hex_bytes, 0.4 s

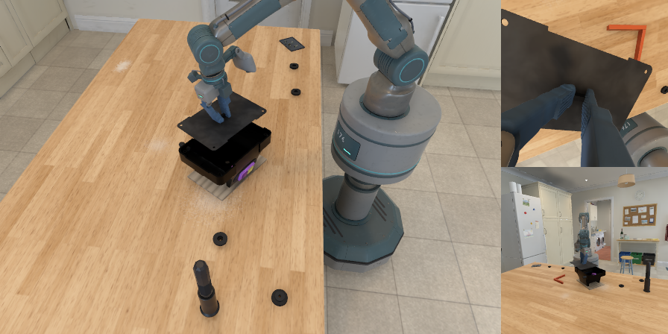R -78 673 824, 13 98 15, 65 -20 74, 17. Base. Camera 858, 0 74 67, 100 0 0

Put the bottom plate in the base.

61A63993580280C798E59800800800
